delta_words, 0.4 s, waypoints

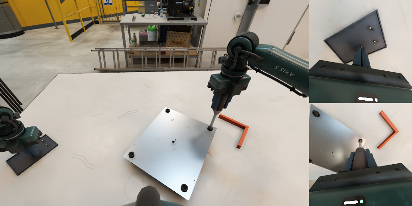R 232 339 383, 0 100 0, 98 0 22, 30. L -460 504 292, 0 100 1, 95 0 31, 2. Base. Camera 521, 0 65 76, 100 0 0

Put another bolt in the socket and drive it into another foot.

R down 4 tipaway 0 close 29 L up 30 tipaway 0 close 2 B500500500
